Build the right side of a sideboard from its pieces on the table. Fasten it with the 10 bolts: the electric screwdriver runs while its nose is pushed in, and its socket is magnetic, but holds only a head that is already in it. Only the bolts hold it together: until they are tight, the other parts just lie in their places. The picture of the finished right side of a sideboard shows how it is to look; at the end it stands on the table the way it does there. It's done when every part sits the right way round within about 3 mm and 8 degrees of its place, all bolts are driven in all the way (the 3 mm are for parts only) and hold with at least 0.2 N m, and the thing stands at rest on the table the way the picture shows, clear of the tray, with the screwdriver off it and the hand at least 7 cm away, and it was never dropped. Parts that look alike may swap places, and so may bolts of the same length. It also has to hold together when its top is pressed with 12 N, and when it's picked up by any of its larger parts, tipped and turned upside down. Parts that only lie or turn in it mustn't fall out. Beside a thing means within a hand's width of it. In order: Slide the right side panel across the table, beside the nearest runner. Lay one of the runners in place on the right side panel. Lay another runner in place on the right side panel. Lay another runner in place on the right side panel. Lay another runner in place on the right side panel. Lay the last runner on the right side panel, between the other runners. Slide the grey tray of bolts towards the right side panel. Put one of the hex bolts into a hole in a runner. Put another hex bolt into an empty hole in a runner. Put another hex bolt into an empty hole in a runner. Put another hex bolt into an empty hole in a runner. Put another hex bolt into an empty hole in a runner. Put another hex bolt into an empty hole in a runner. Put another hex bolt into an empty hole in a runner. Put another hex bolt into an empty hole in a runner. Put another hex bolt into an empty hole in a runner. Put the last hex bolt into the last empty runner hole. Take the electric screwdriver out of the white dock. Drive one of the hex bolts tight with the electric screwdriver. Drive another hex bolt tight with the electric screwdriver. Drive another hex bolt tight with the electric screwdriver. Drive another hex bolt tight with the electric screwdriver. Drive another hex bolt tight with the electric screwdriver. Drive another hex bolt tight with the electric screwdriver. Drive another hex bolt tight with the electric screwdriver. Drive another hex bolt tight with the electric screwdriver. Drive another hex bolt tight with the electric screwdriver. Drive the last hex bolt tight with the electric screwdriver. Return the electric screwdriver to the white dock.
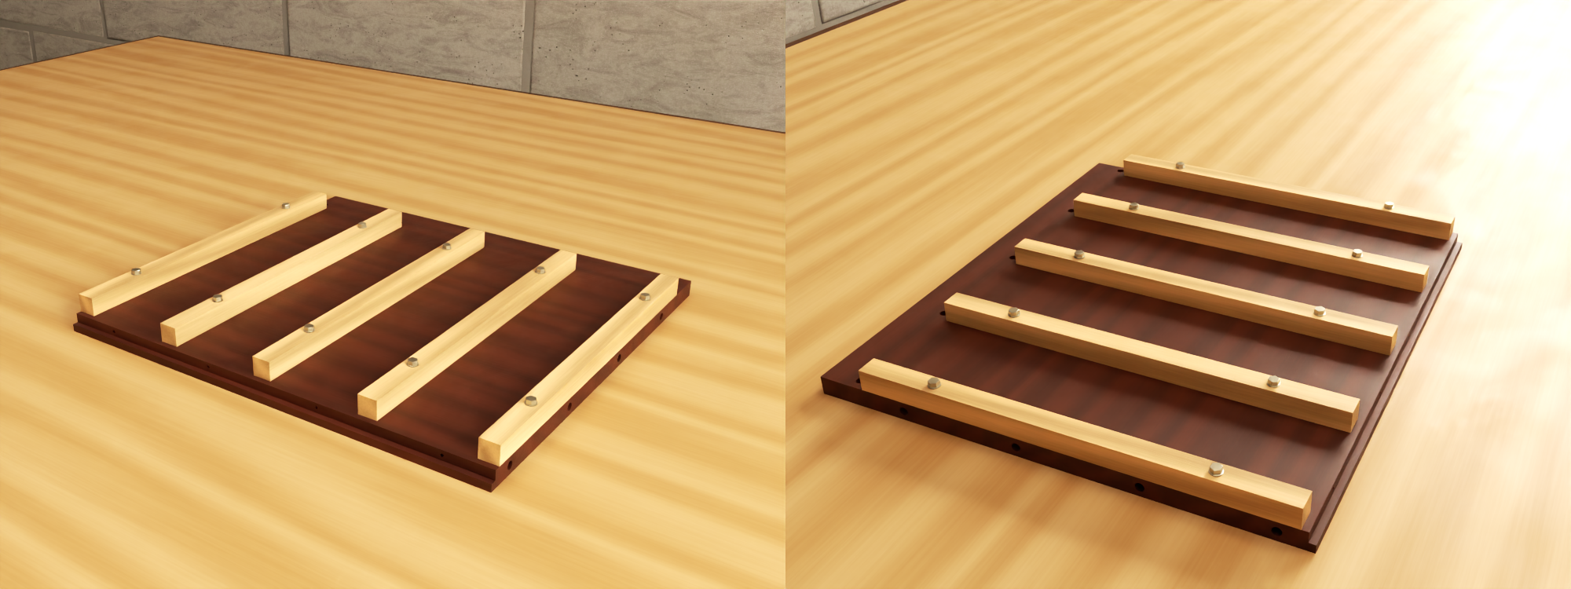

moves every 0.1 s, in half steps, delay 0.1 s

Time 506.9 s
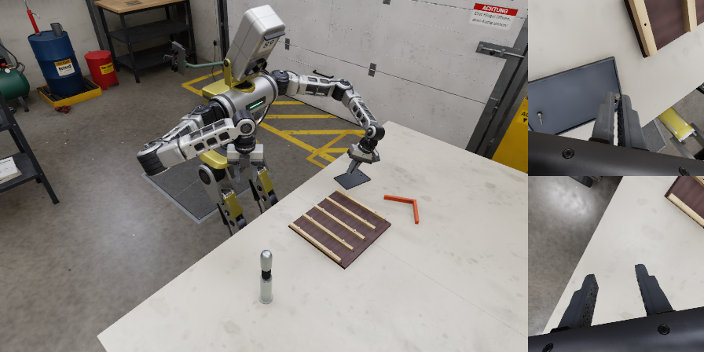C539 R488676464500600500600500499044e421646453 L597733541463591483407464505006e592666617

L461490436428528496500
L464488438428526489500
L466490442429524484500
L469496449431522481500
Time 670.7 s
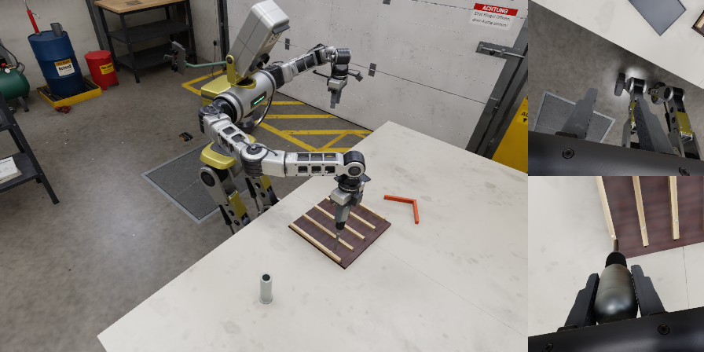C539 R566697441499600500574500567035e496649456 L582673591500600501448501414044e572641659

hold
R500498500
hold
hold
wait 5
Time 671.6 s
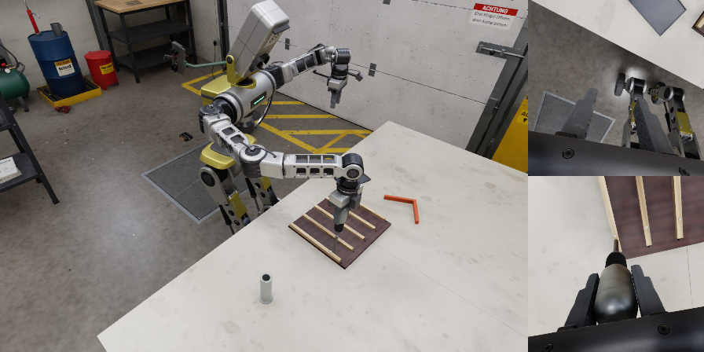C539 R565698441499600500574500567035e495650456 L582673591500600501448501414044e572641659

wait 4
R498498503
R493500507
R492504509
R493504510
R496502507
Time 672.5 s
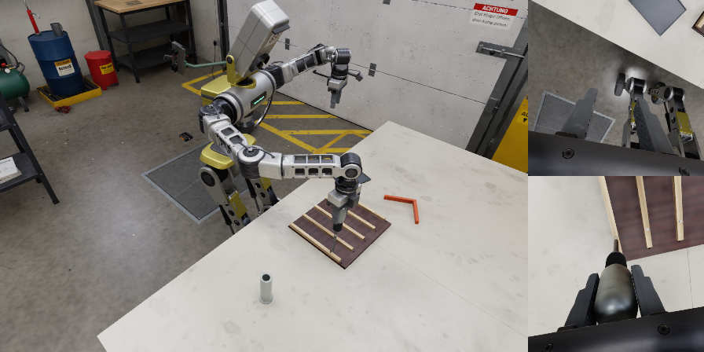C539 R564699442499600500574500567035e494650455 L582673591500600501448501414044e572641659

hold
R500500500
R500500500
hold
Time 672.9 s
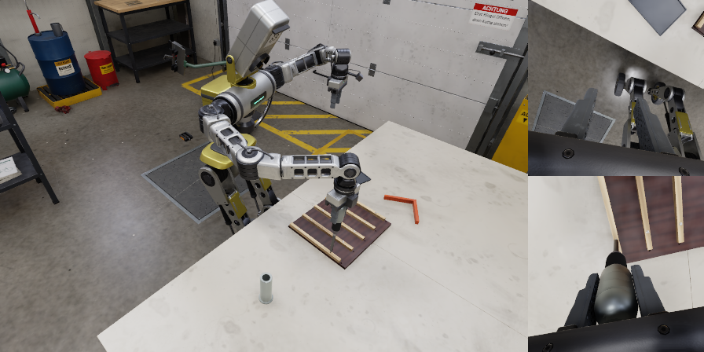C539 R564699442499600500574500567035e493651454 L582673591500600501448501414044e572641659

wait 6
R499500502
R499504502
R497516501
R493532500
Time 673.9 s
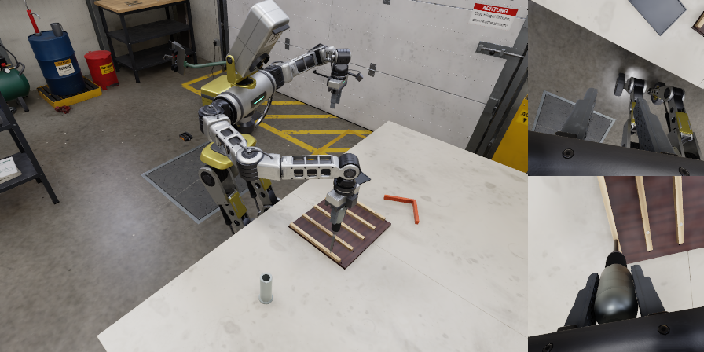C539 R563700443499600500574500567035e493651454 L582673591500600501448501414044e572641659

R493532500
R496518499
R501514498
R501512498
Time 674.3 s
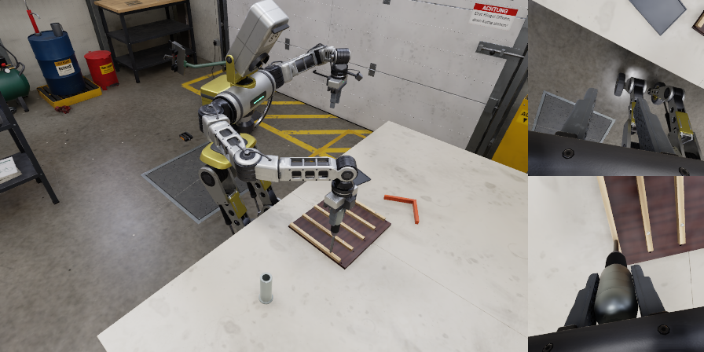C539 R563702443501600500574499568035e492652454 L582673592501600501448501414044e572641659

R500510500
hold
R498510499
hold
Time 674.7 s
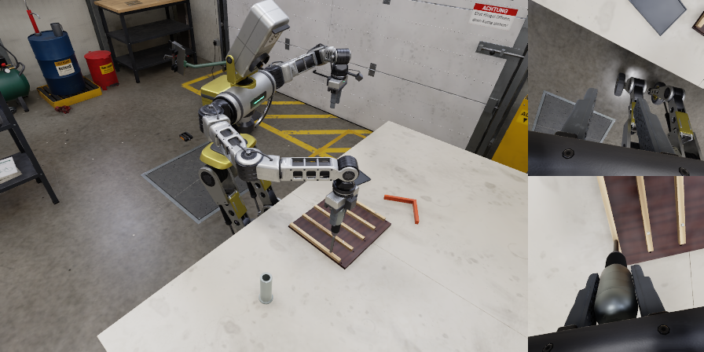C539 R563702443500600500574500567035e492652454 L582673592500600501448501414044e572641659

hold
hold
hold
hold
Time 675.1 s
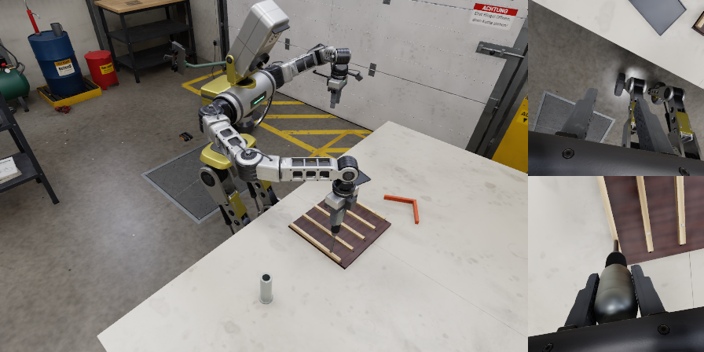C539 R563702443500600500574500567035e492652454 L582673592500600501448501414044e572641659

R498512499
hold
R500512500
hold
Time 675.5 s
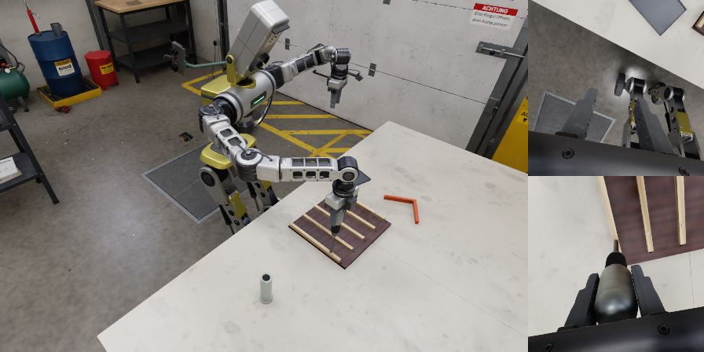C539 R563702443500600500574500567035e492652454 L582673592501600501448501414044e572641659

hold
hold
hold
R498512499
